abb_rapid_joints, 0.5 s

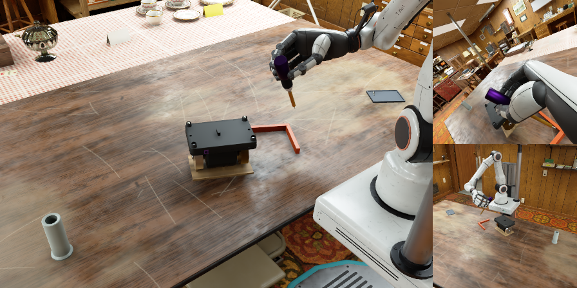R joints 35 4 133 43 100 -96, 449 58 261, -17 91 -38, 97 21 7, 28, tips 21 40 177, 30 89 178, 6 89 178, -18 87 173, -39 86 155. Torso joints 428. Camera -271 785 766, 66 -46 -60, -58 -82 0
MoveAbsJ [34.8,4.1,133.2,43.2,100.4,-95.5], vmax, fine, tool0;
g_MoveTo 27.7;
Set_thumb [20.8,40.2,176.6];
Set_index [29.7,89.3,178.1];
Set_middle [5.8,89.0,178.0];
Set_ring [-17.6,86.8,172.7];
Set_little [-39.3,85.9,155.1];
Set_torso [428.0];

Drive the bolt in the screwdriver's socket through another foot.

MoveAbsJ [24.4,6.6,134.6,43.2,115.6,-93.2], vmax, fine, tool0;
g_MoveTo 13.2;
Set_thumb [21.2,75.2,164.6];
Set_index [29.0,69.2,171.2];
Set_middle [5.9,80.1,173.9];
Set_ring [-17.4,79.8,169.8];
Set_little [-39.3,86.4,155.1];
